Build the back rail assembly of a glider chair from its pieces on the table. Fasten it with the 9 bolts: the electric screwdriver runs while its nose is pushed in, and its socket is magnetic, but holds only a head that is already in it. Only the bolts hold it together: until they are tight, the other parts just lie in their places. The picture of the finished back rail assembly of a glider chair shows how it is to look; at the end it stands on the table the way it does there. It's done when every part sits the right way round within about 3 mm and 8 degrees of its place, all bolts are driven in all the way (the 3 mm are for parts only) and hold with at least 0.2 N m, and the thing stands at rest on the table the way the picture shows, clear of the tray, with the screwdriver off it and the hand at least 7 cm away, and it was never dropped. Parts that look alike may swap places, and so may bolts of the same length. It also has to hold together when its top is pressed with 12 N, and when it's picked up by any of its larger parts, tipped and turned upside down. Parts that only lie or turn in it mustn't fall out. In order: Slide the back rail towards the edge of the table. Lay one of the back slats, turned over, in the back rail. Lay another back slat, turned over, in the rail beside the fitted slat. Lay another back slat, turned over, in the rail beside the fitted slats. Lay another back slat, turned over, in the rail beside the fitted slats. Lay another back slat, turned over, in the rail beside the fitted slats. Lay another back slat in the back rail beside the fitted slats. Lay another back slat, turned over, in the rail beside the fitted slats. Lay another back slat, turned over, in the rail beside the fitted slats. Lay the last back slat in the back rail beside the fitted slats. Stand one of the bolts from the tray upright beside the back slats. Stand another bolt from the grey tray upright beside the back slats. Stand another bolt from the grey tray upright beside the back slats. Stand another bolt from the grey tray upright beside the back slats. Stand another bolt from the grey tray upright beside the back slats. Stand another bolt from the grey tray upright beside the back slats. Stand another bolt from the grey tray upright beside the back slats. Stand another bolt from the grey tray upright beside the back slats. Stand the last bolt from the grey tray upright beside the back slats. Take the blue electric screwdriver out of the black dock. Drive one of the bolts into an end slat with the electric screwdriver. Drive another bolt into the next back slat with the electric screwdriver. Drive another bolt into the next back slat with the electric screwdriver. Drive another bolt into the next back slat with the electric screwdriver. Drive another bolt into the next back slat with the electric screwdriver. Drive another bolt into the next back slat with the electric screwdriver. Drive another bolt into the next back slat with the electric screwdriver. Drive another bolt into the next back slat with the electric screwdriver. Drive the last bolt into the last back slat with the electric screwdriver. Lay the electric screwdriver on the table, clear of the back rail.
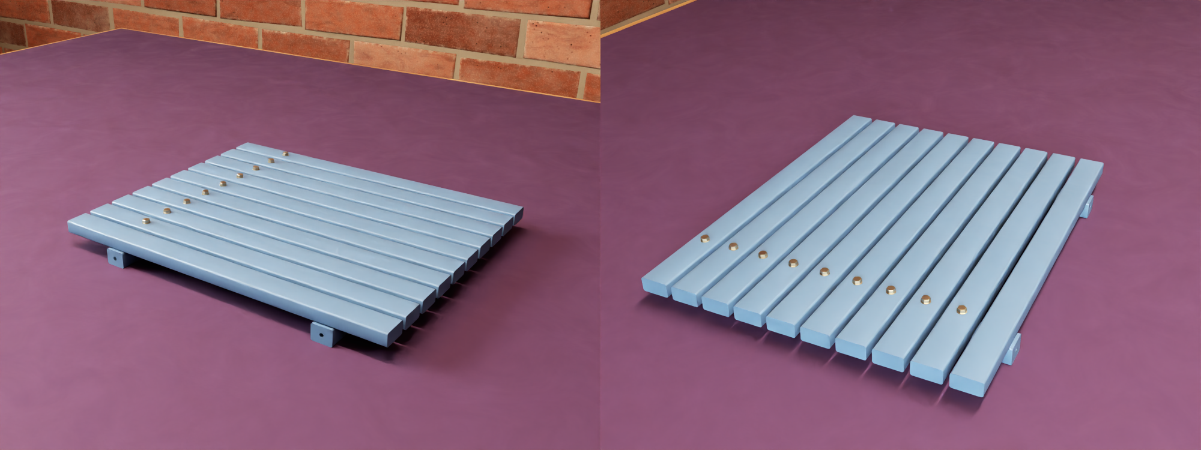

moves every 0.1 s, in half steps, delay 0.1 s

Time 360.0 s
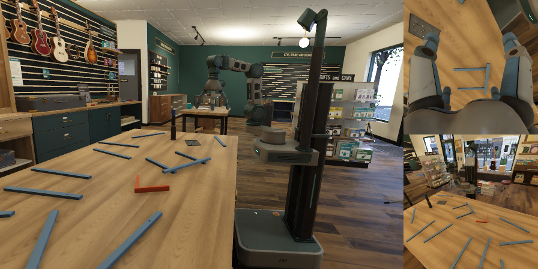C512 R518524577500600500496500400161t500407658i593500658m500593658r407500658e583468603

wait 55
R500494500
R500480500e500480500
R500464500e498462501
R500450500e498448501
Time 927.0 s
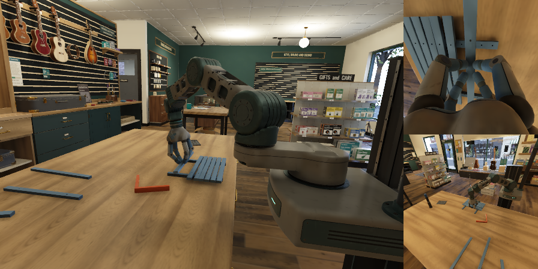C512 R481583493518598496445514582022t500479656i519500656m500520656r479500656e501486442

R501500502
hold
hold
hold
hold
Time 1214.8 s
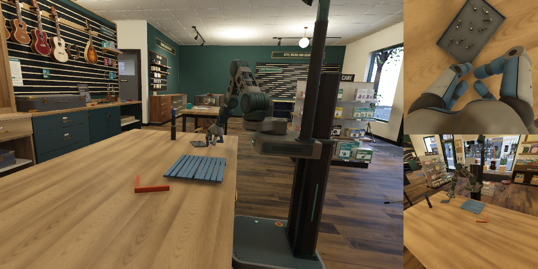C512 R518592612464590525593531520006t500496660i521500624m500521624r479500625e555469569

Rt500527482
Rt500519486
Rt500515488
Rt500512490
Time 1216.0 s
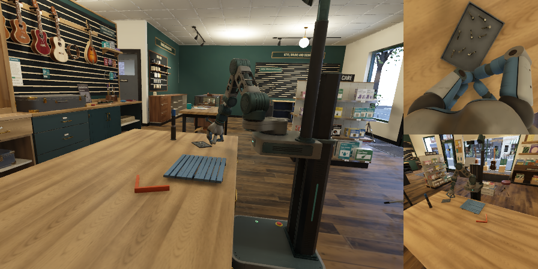C512 R518588612467591524594528519000t500511651i521500624m500521624r479500625e554466566

R491460504500494496500t500488508
R482452508498486490500t500492505
R471446513497478482500
R456448519495466474500
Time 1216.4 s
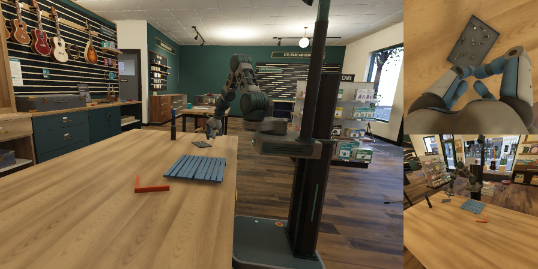C512 R514579614472594520593522528002t500501657i521500624m500521624r479500625e553461561

R445458523496454469500
R440474528493448468500
R439490526489448470500
R445502523488454472500
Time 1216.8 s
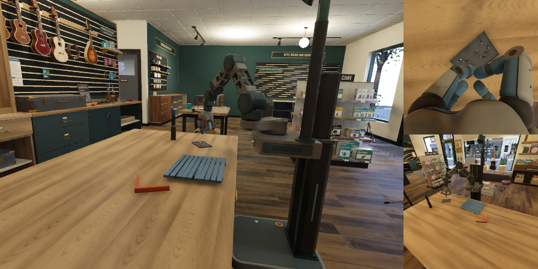C512 R503573618489599508580504559002t500500657i521500624m500521624r479500625e542464566

R455510521489462479500
R467512514492472486500
R480512509495484493500
R491508504498492496500
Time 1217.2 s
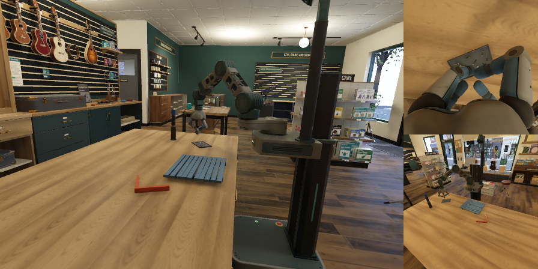C512 R495575621500600500566500575002t500500658i521500624m500521624r479500625e533471574

hold
hold
R500500500
hold
hold
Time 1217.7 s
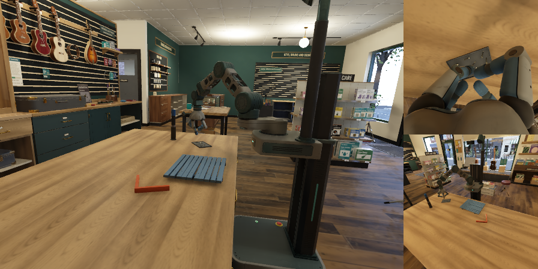C512 R495575622501600500565499576002t500500658i521500624m500521624r479500625e532471574

hold
Rt500492503i505500508m500503506r495500508
Rt500467509i531500527m500520524r469500527
Rt500436508i572500529m500548534r429500528
Rt500422497i586500511m500564525r415500511
Ri570500490m500549511r430500491
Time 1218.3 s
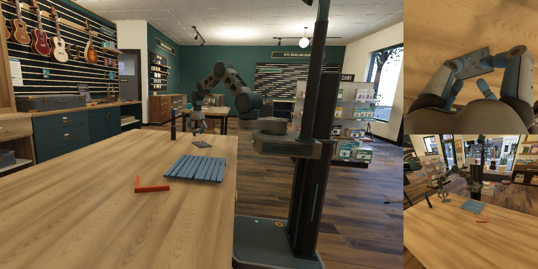C512 R495575622501600500565499576081t500451668i567500656m500551655r434500656e532471574

Rt500470491i539500483r459500483
Rt500488496i518500488m500513498r482500488
Rt500495498i509500493m500507498r492500493
hold
